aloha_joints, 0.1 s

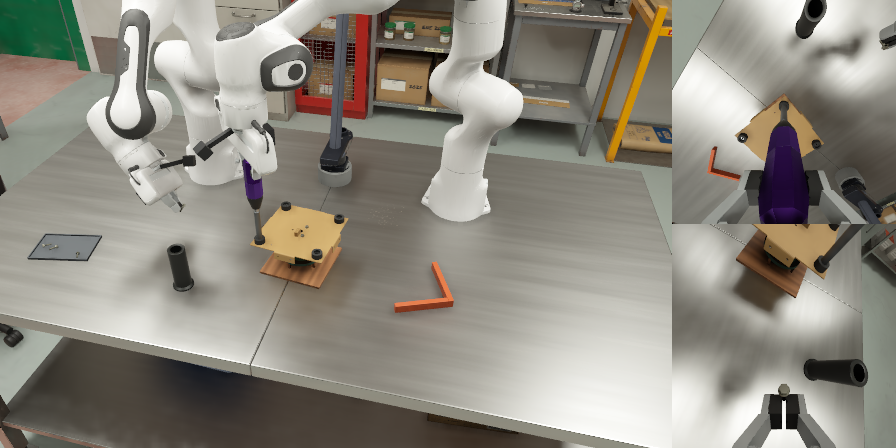R joints -14 -5 16 162 82 42 -3, 409 -285 891, 18 65 -74, 89 21 41, 3. L joints 41 7 7 115 -1 58 3, 446 -70 1053, 0 1 -100, -72 -69 0, 34. Camera 1357 329 1653, -77 -19 -61, -24 97 1
[0.718, 0.130, 0.124, 2.007, -0.015, 1.010, 0.047, 0.43, -0.250, -0.089, 0.271, 2.834, 1.428, 0.736, -0.058, 0.04]

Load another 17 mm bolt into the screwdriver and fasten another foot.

[0.718, 0.132, 0.124, 2.010, -0.016, 1.006, 0.056, 0.00, -0.240, -0.077, 0.261, 2.850, 1.581, 0.840, 0.030, 0.01]
